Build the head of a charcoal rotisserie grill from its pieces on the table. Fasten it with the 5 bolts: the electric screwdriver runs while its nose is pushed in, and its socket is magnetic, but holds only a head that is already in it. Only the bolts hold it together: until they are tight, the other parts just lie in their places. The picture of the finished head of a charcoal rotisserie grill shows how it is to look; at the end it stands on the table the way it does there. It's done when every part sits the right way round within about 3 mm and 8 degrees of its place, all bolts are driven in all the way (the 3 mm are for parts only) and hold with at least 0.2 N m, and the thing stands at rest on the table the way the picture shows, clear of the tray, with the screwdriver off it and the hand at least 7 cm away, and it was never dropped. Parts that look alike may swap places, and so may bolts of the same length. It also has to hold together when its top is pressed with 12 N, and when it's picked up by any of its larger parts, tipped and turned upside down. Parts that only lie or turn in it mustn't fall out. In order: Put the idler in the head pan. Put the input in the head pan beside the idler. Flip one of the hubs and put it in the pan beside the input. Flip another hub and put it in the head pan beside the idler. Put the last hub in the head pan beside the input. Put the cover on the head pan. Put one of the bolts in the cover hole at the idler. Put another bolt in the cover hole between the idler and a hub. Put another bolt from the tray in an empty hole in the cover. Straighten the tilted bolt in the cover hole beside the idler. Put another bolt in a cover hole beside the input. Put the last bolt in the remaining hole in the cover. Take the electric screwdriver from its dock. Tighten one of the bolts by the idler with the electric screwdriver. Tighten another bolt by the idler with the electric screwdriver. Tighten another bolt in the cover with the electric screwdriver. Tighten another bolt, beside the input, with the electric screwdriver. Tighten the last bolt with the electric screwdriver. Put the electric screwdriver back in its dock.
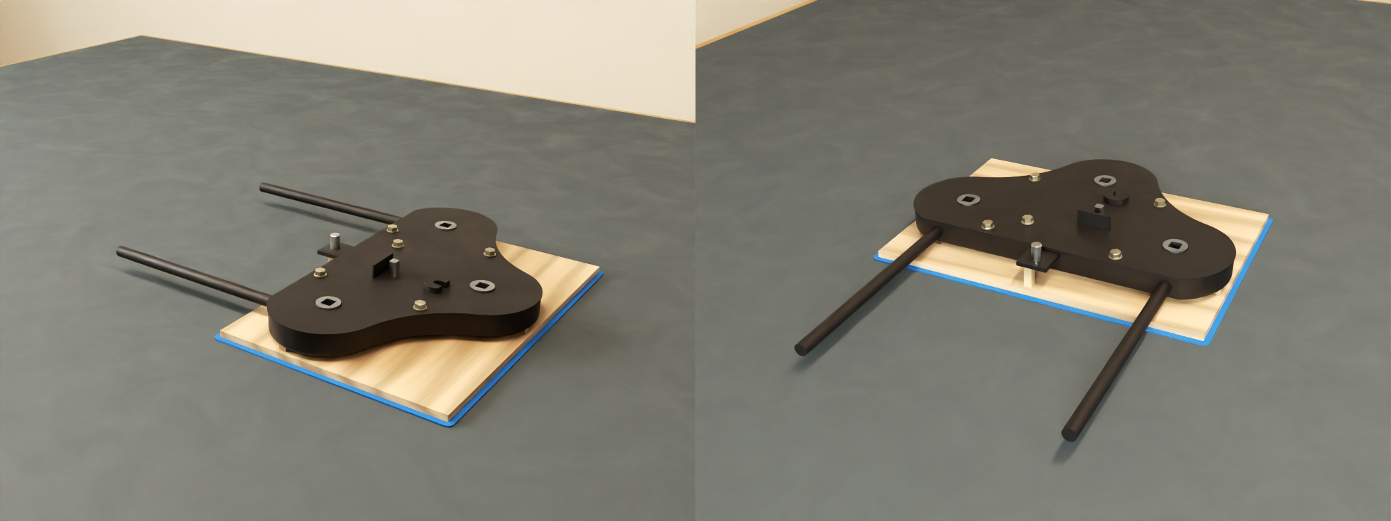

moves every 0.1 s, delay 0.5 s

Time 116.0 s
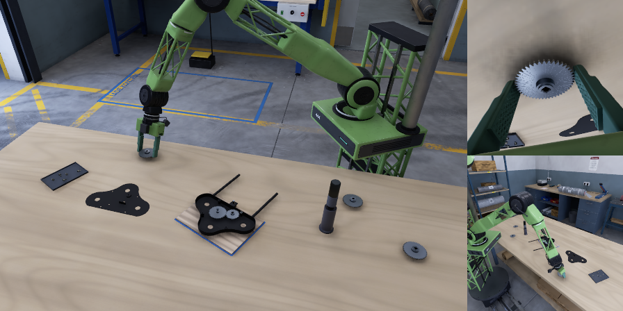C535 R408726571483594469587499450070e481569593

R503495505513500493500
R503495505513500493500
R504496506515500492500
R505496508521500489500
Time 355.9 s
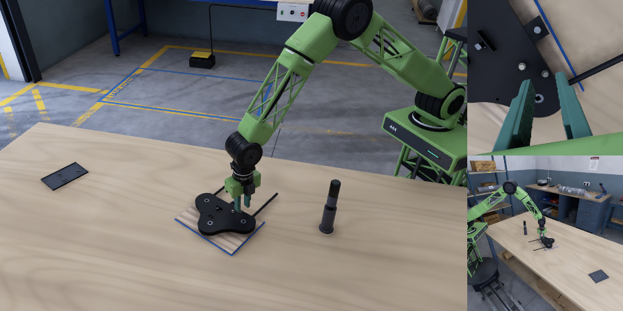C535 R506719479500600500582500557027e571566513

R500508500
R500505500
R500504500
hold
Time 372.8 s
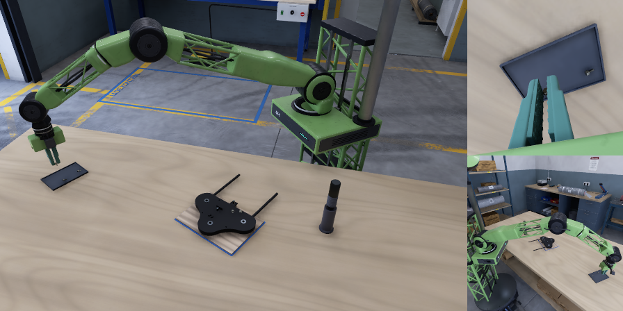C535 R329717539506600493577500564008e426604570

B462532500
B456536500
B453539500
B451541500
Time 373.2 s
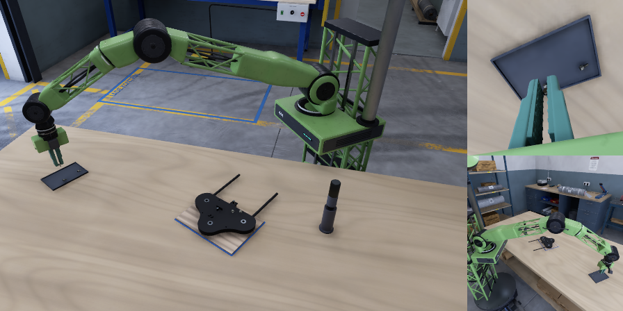C535 R336717537506600493577500564008e435604567

B449542500
B449543500
B450542500
B452539500
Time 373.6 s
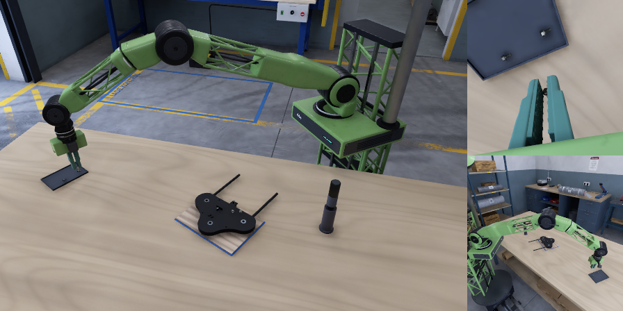C535 R354717532506600493577500564008e452604563

B456536500
B461533500
B466529500
B472523500
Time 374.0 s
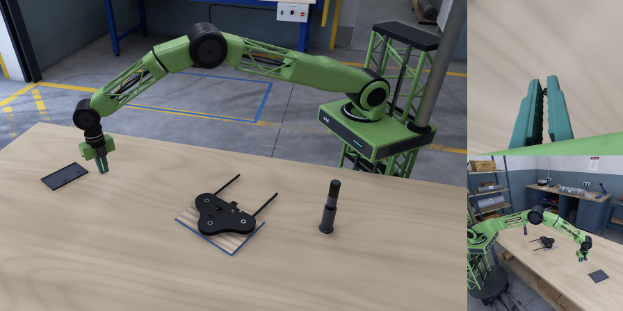C535 R382717524506600493577500564008e480604555

B479517500
B487511500
B494504500
hold
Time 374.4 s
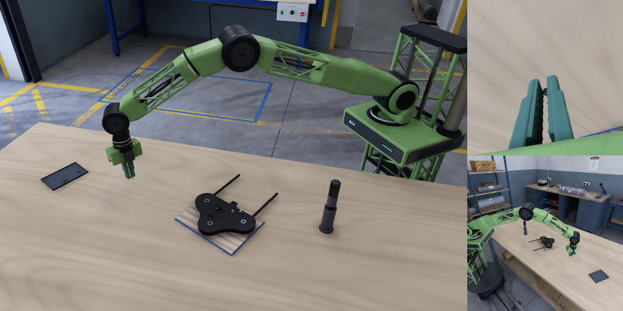C535 R407717517505600493577500564008e504604548

hold
hold
hold
hold
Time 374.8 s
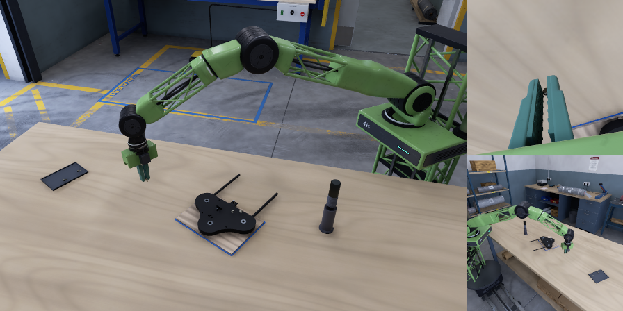C535 R420717514505600493577500564008e517604545

hold
hold
hold
hold
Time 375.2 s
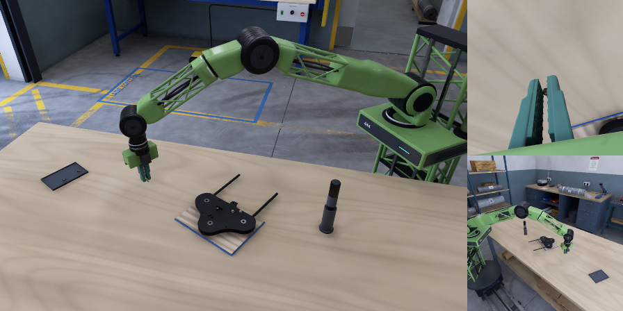C535 R420717514506600493577500564008e517604545

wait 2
R501500499
R505500497501502501500
R512500492502504501500
R520499486503507502500
R526500481505510503500
R533498476507513504500
R538499474510514505500
R540498473512514506500
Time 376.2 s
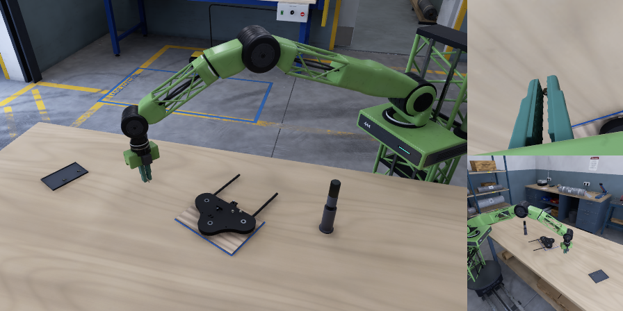C535 R421717513505600494578500562008e518602544

R540498473514515506500
R540499474516515505500
R540498475518515505500
R541496475519515504500
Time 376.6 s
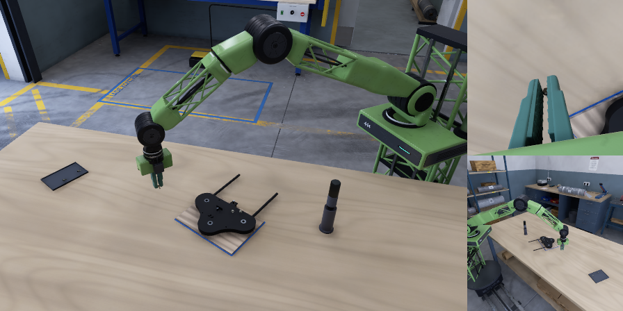C535 R434717504499600502588500548008e524592536

R542495476520515503500
R542496476522515502500
R543496476524515501500
R545495475525515500500
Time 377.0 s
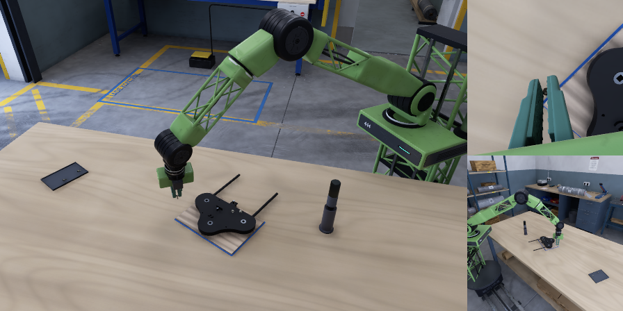C535 R454717491493596528597500524008e538583515

R544495476525514499500
R539497479524514497500
R533500483522513496500
R524503487519511496500
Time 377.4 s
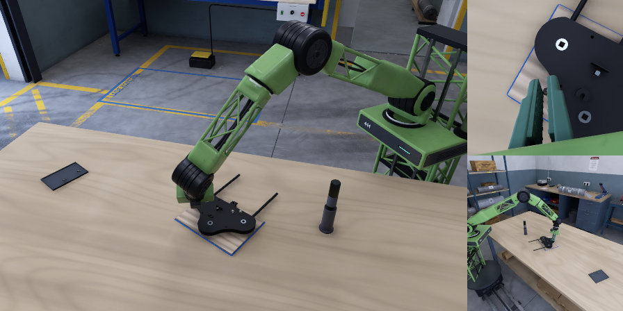C535 R472715480499582557600499502008e546589495

R516505492514508497500
R508507497509505498500
R503505500505503498500
hold
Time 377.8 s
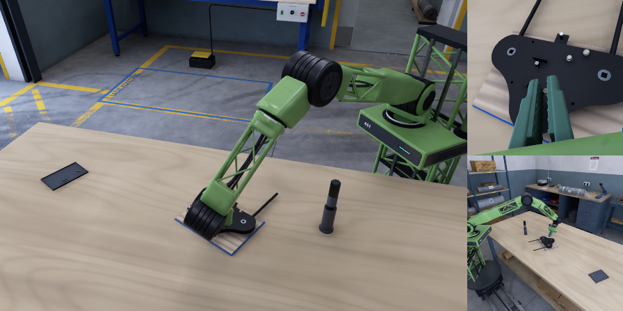C535 R488713472513561578599500483008e550600482

hold
hold
hold
hold
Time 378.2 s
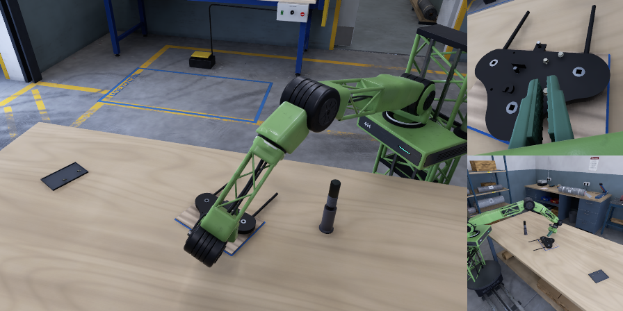C535 R494715469523545586596500474008e549615475

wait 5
R500501500
R500503500
R499505501
R499507501
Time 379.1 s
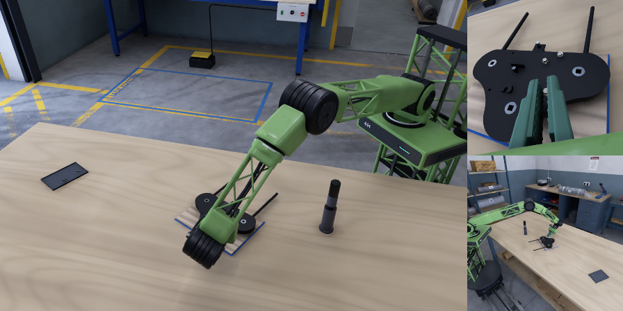C535 R494716469524545586596500473008e548617475

R499508500
R500506500
R500503500
R500503500
hold
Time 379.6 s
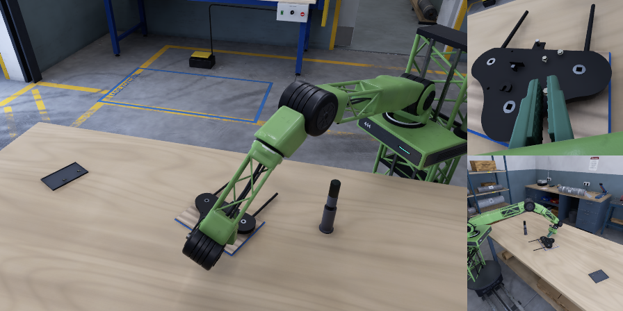C535 R494717469524545586596500473008e548618475

hold
hold
hold
hold
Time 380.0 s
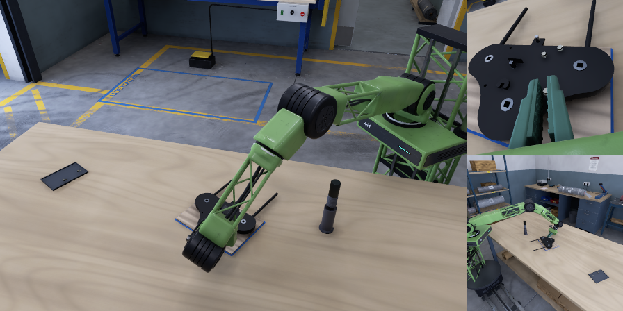C535 R493719469524544586596500473008e548620475

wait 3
R500501500
hold
R500501499
R500501498
R501501499
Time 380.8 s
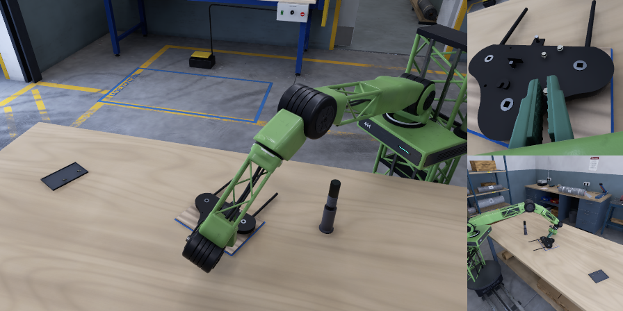C535 R493719469524544586596500473008e548621475

hold
R502499501
hold
R501500502500500500500
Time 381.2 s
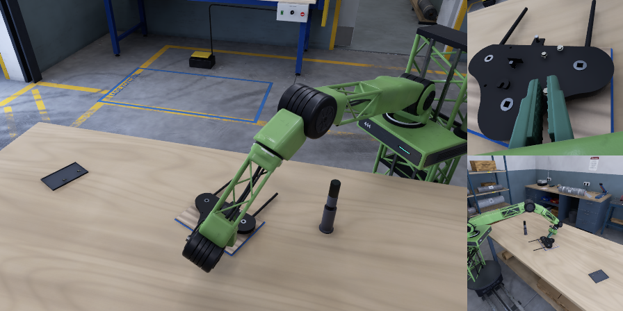C535 R493719469524544586596500473008e548620475

hold
R500500502
R499500502
R499500501
